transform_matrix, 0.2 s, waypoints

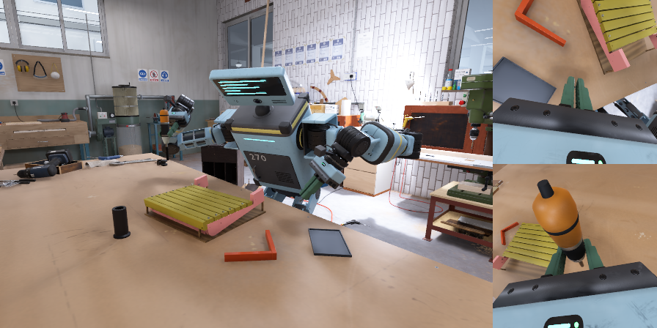R 513 -246 1025, 77 28 -57, 33 -94 -1, 35. L 484 375 877, 29 -54 -79, -61 -74 28, 6. Base. Camera 1240 719 1153, -78 -59 -22, -60 80 0
right matrix: 0.538 0.331 0.775 0.513 0.184 -0.944 0.275 -0.246 0.822 -0.005 -0.569 1.025; gripper: 0.035
left matrix: 0.733 -0.614 0.293 0.484 -0.404 -0.739 -0.539 0.375 0.548 0.277 -0.790 0.877; gripper: 0.006
base: 0.000 0.000 0.000

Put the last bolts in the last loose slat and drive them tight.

right matrix: 0.537 0.332 0.776 0.513 0.184 -0.943 0.276 -0.246 0.824 -0.006 -0.567 1.026; gripper: 0.000
left matrix: 0.834 -0.500 0.233 0.489 -0.350 -0.806 -0.477 0.353 0.427 0.316 -0.847 0.883; gripper: 0.000
